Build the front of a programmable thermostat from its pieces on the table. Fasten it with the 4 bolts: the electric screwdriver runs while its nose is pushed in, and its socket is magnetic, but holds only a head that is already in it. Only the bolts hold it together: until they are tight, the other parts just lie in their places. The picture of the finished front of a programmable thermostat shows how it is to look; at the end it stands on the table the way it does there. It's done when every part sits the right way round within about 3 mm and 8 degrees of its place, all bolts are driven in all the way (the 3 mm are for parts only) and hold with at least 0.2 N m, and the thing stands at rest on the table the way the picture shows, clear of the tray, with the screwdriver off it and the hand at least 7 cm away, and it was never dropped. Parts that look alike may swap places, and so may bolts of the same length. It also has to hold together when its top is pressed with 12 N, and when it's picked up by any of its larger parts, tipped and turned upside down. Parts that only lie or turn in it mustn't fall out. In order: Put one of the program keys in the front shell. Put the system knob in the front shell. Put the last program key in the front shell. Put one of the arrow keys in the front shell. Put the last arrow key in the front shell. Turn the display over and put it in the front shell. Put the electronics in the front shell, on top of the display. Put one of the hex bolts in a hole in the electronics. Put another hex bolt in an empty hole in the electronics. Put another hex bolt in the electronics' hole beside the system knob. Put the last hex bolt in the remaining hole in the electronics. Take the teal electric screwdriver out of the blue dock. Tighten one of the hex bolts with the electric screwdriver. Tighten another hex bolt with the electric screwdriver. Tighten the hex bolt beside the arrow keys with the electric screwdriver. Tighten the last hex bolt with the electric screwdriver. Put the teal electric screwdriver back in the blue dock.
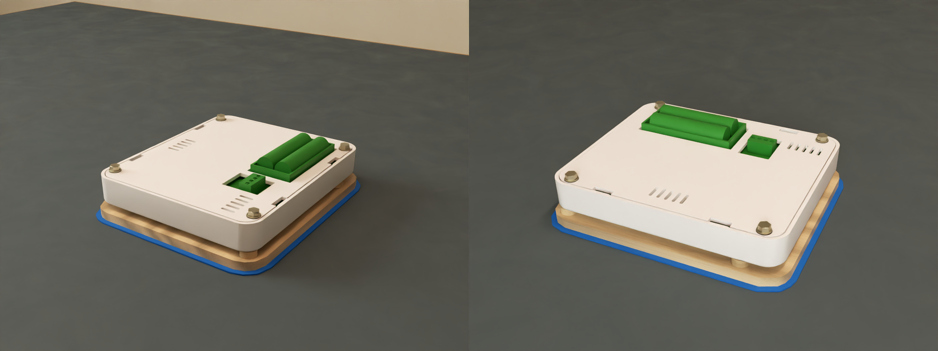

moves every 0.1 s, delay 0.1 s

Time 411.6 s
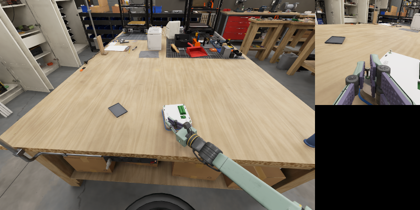C541 R515628362441515579579491561008e590591236

hold
hold
hold
R500500500500500500505
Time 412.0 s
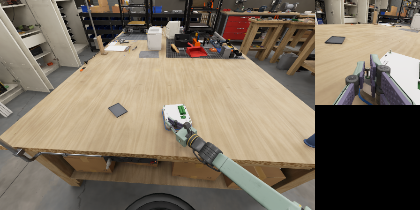C541 R515628362441515579579491561008e590591236

hold
hold
hold
hold
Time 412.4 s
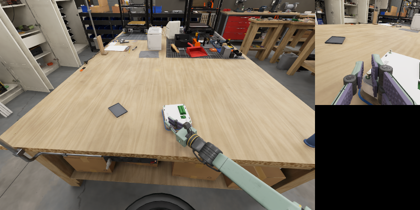C541 R515628362441515579579491561013e590591236

hold
hold
hold
hold
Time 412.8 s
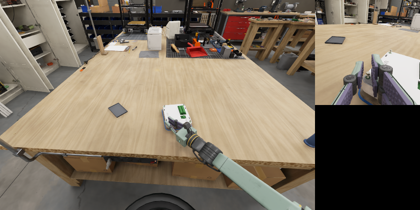C541 R515628362441515579579491561013e590591236

hold
hold
hold
hold
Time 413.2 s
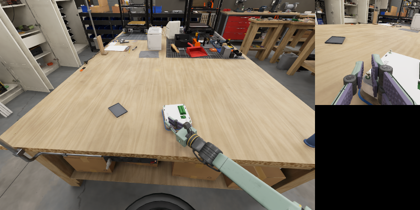C541 R515628362441515579579491561013e590591236

hold
hold
hold
hold
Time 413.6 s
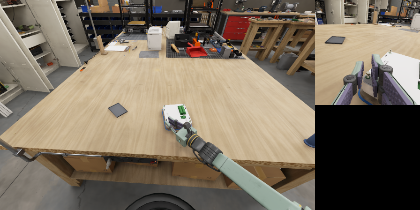C541 R515628362441515579579491561014e590591236

hold
hold
hold
hold
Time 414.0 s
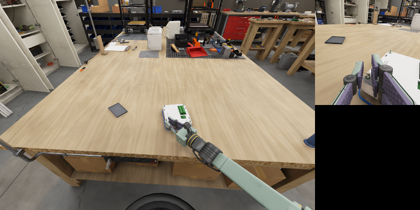C541 R515628362441515579579491561014e590591236

hold
hold
hold
hold
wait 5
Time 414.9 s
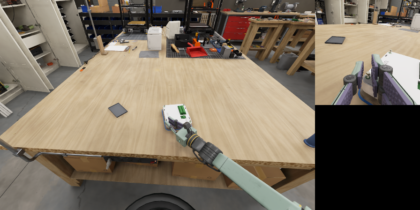C541 R515628362441515579579491561014e590591236

hold
hold
hold
hold
hold
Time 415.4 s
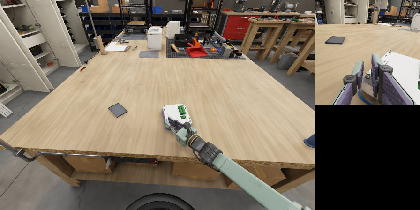C541 R515628362441515579579491561014e590591236

hold
hold
hold
hold
hold
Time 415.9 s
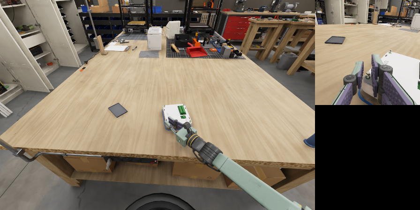C541 R515628362441515579579491561014e590591236

hold
hold
hold
hold
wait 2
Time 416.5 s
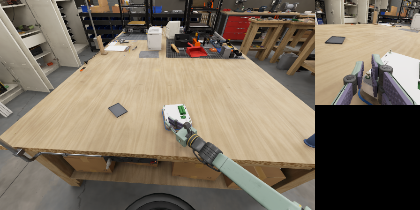C541 R515628362441515579579491561014e590591236

hold
hold
hold
hold
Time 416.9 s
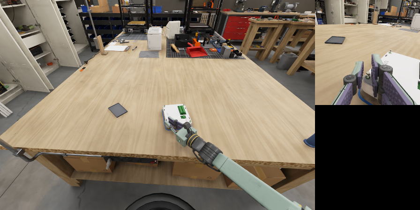C541 R515628362441515579579491561014e590591236

hold
hold
R500499500
R501488501499501500500
R502476505497502500540
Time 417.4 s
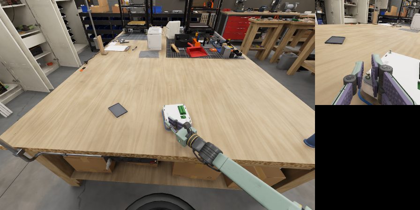C542 R515627362441515579579492561014e590591236

R505470517492505499540
R509470531486509499540
R510474541480513499540
R509477546477516500500
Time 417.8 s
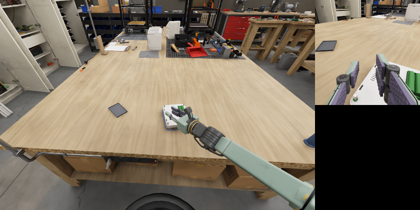C542 R518615371449528581584500554034e591578242

R504476546474519500500
R497473542473521499500e478445560
R483468533471522498500e474461563
R470468520470522498500e471477566
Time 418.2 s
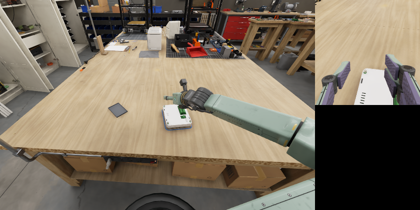C541 R518604390471559575596515525061e585553265

R462470502472518498500e471488561
R458472489475513497500e470496556
R458477479478509497500e472503549
R458480473480506497500e472506544
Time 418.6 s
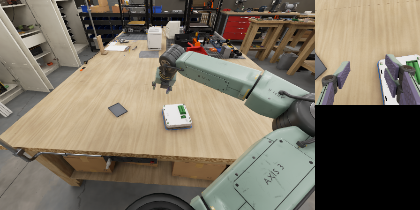C541 R502592389488585551599516497060e573547291

R460483468481503497500e472500536
R463485465482501497500e473500531
R464486462484499497500
R465488461484498497500e473490520
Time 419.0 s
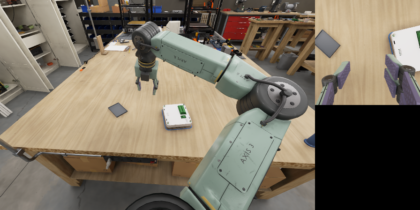C541 R485584375494596527599510489060e562548306

R467488459484497496500
R471488459485496496500
R478490466488496497500
R485494477491497498500
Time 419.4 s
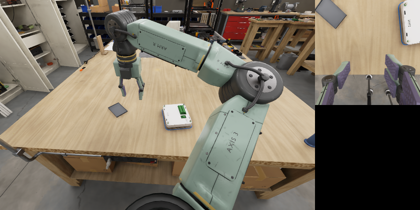C542 R473579359498600508600503492060e551542313

R491498488
hold
R500500500
hold
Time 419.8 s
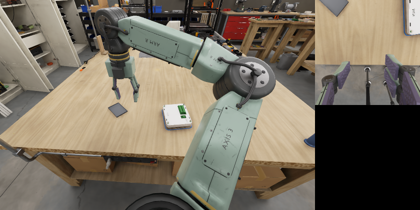C541 R469577353500600500600500495060e547540314

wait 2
B501497500
B502492500
B503486500
B505480500
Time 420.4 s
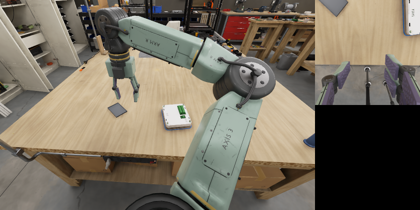C541 R469577353500600500600500495060e548541315

B506476500
B507472500
B508468500
B510465500
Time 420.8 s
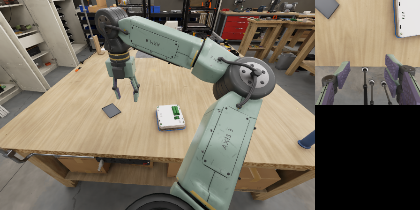C542 R469577353500600500600500495060e549541315

B510462500
B511459500
B511457500
B511457500
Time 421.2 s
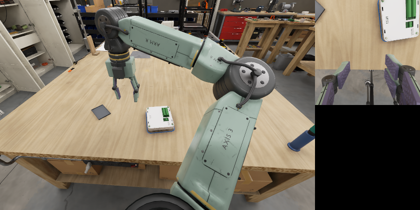C542 R469577353500600500600500495060e547541315

B511457500
B511457500
B511458500
B510461500
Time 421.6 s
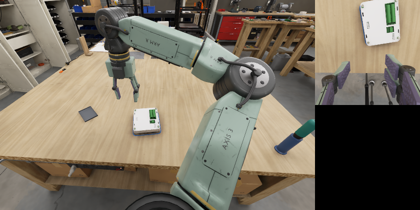C541 R469577353500600500600500495060e547541315

B509463500
B508467500
B508471500
B507475500
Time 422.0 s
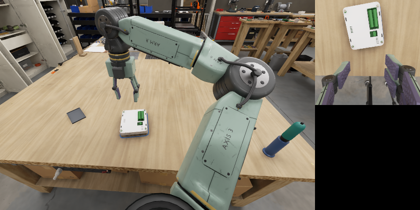C541 R469577353499600500600501495060e547541315

B505480500
B504485500
B502490500
hold
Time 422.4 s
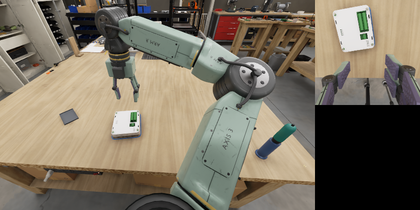C541 R469577353499600500600501495060e547541315

hold
hold
hold
hold
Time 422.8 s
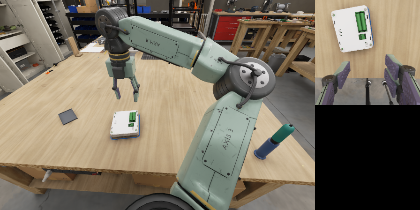C541 R469577353500600500600500495060e548541315

hold
hold
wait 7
R503500499
R512500497500499500500
